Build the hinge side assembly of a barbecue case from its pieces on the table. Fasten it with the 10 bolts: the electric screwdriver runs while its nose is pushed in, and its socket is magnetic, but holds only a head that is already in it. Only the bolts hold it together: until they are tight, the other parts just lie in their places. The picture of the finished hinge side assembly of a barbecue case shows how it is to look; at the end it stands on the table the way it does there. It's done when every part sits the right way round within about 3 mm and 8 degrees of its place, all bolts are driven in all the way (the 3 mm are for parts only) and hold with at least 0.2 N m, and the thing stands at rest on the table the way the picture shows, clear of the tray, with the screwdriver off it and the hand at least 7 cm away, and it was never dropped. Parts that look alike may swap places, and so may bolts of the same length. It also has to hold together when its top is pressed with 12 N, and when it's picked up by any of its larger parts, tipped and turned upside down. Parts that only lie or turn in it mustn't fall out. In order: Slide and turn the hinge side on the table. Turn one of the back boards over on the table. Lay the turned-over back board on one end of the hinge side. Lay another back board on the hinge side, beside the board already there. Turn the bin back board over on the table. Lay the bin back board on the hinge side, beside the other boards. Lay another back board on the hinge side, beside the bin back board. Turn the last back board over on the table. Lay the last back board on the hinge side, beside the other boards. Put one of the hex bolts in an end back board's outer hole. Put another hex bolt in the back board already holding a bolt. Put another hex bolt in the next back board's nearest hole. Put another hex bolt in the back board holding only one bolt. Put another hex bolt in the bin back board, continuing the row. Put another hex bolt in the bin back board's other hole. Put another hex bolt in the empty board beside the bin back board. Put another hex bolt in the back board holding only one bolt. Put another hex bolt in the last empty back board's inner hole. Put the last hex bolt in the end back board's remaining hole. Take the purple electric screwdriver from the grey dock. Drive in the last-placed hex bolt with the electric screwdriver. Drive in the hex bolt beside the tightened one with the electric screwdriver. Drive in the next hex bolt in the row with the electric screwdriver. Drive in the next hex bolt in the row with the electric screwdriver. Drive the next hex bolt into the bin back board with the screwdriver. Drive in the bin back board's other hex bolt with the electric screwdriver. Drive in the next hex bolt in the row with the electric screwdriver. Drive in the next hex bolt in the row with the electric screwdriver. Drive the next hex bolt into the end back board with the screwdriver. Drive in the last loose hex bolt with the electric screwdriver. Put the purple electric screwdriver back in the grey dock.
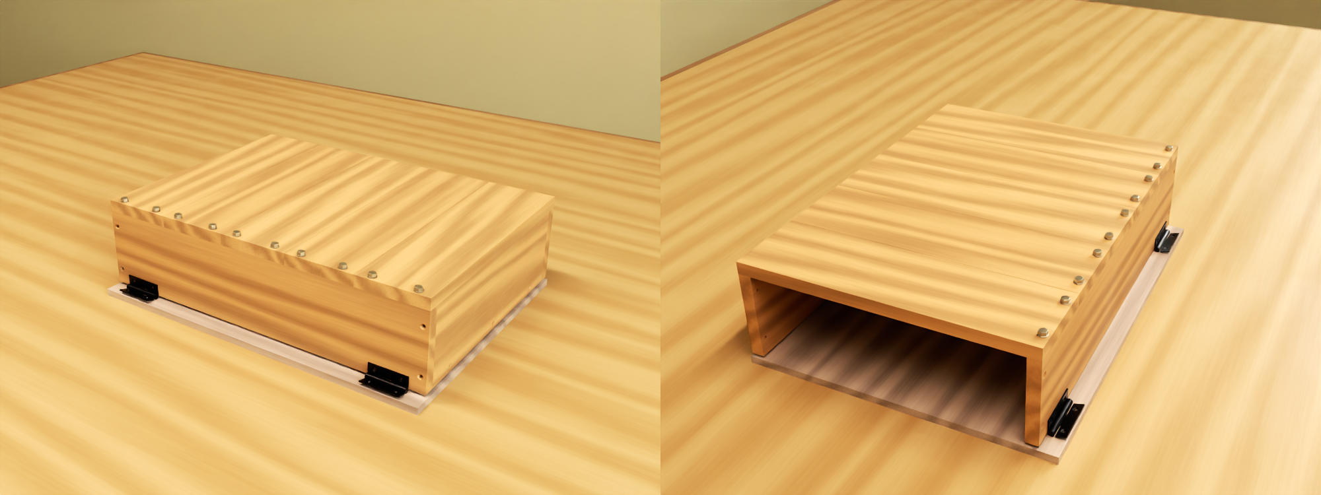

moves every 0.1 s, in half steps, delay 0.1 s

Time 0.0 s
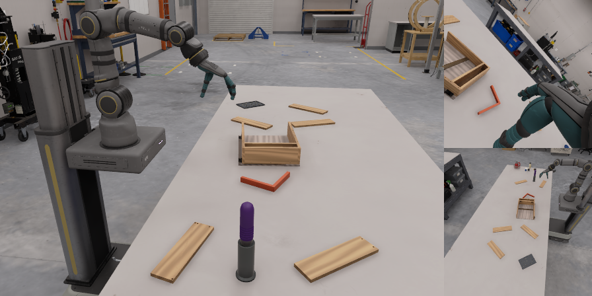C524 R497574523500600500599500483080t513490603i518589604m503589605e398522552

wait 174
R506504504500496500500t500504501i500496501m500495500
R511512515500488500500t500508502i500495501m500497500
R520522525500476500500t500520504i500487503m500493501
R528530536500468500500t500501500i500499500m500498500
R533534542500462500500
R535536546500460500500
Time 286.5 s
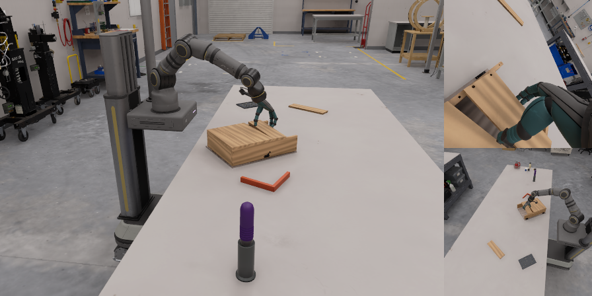C524 R544630607484597482591521536065t513500605i518578606m503578605e463550634

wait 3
R498500500
R496500498
R494500498
R492500497
R490500499
R490498499
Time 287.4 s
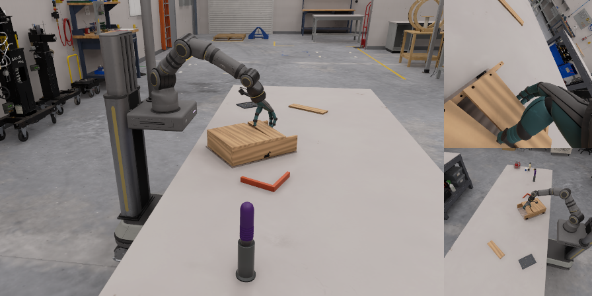C524 R543630607484597482591521536065t513500605i518578606m503578605e462550634

R490498499
R490498499m501500501
R490500499
R490500497
R492500495
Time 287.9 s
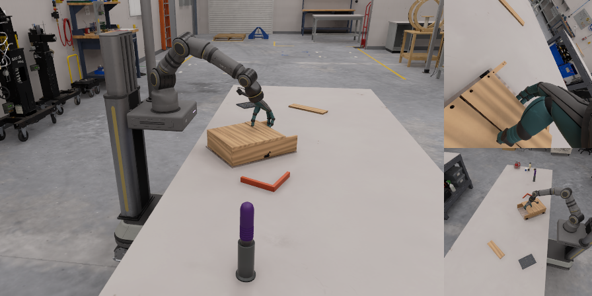C524 R541630607484597482591522536065t513500605i518578606m504579605e461549634

R492498495
hold
R502500500
Ri500497500m499496499
R502500500
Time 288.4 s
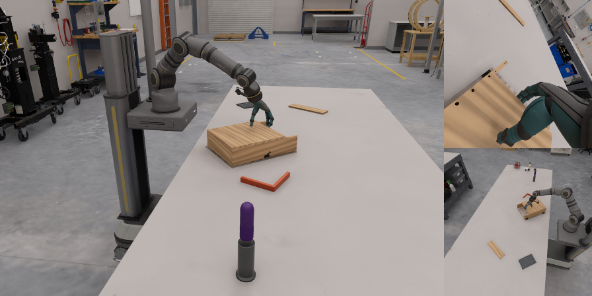C524 R540630606484597482591521536068t513500605i518580605m504581606e460548634

Rm499497499
Ri500498500m499497500
hold
Rm500497500
R498492498500500498500t500496500i500503500m500501500
R500470498502500496500t500495500i500505500m500504500
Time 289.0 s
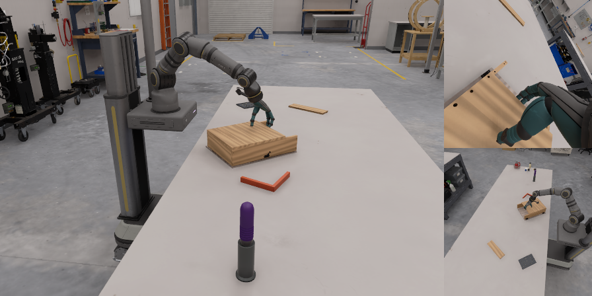C524 R541630607484597482591522536066t513500605i518578605m503579605e460548634

R502452496505500490500i500506500
R507448492511500481500i500503500m500503500
R509460491514500475500
R509470489514500473500
R507480492511500479500
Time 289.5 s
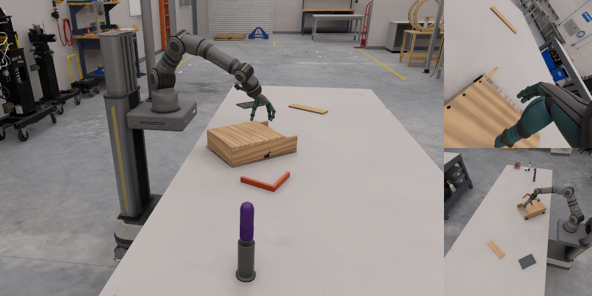C524 R542621606494599487592510537076t513495605i518584605m503583605e456546632

R504488494
hold
R500498500502500498500
R500500500
hold
